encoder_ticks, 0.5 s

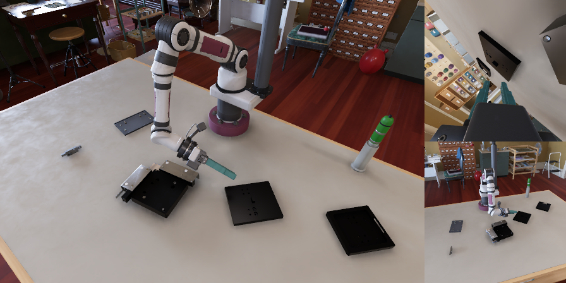R joints 3 55 114 41 85 -60, 278 193 74, -27 88 -39, -57 -48 -67, 24. Camera 693 424 652, -59 -43 -68, -60 80 1
2088,2671,3346,2513,3013,1368,24

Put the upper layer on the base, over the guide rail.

1886,2640,3223,2388,2985,1312,24
